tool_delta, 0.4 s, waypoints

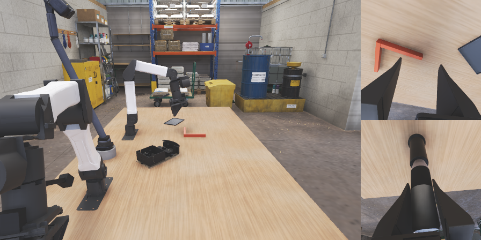R -238 342 297, 8 94 -32, 98 -2 19, 38. L -45 376 1360, 20 98 4, -17 0 99, 63. Camera 498, 0 30 96, 100 1 0

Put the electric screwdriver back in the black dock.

R500500500500500500523
